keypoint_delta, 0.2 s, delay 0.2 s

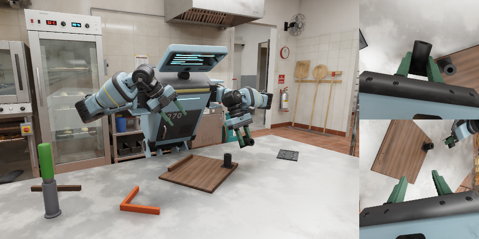R -12 159 874, 57 79 21, 78 -60 16, 56. L 299 296 991, 29 93 -22, -89 18 -42, 33. Base. Camera 421, 0 19 98, 100 1 0

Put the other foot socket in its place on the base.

R537491502516493516508473531 L441489509526471459470479419
